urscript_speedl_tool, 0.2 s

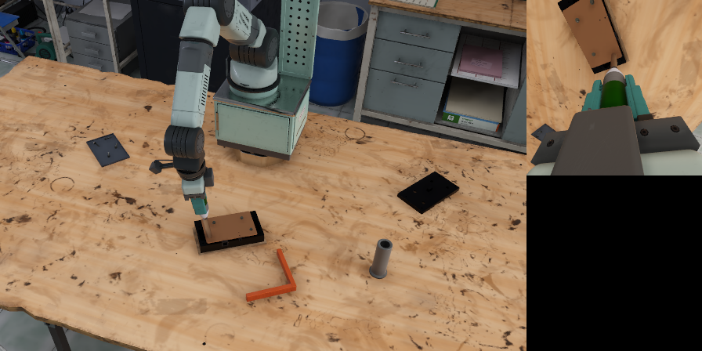R -133 975 1000, 10 99 14, 5 13 -99, 33. Camera 1161, 2 66 75, 100 -3 0

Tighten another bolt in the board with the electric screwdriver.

speedl(in_tool([0.004, -0.001, 0.002, 0.00, 0.00, 0.00]), a=5)
rq_move(255)
